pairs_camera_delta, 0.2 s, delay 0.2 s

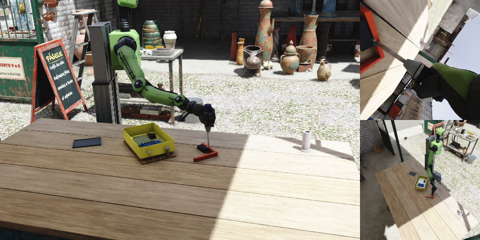R 146 14 1745, 18 46 -87, 98 0 20, 0, tips 36 62 103, 20 35 71, 5 34 71, -9 30 66. Base. Camera 1590, -3 -93 -37

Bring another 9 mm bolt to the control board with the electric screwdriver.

position x=+0 y=-8 z=-5 rotation rx=-0.1 ry=+0.1 rz=+0.2 thumb thumb_x=-2 thumb_y=+3 thumb_z=-2 index index_x=+2 index_y=+12 index_z=-14 middle middle_x=+1 middle_y=+8 middle_z=-15 ring ring_x=-1 ring_y=+12 ring_z=-12
